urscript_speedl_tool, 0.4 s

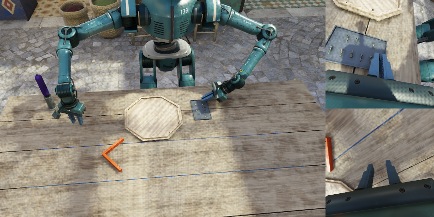R -411 952 768, 0 100 0, -97 0 26, 30. L 239 1031 996, -77 64 1, -8 -12 99, 6. Base. Camera 1064, 0 75 67, 100 0 0

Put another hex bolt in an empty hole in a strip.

speedl(in_tool([0.000, 0.000, 0.000, 0.00, 0.00, 0.00]), a=5) # right
rq_move(186) # right
speedl(in_tool([0.137, -0.081, 0.073, 0.15, -0.23, 1.05]), a=5) # left
rq_move(255) # left
set_base([0.000, 0.000, 0.000])
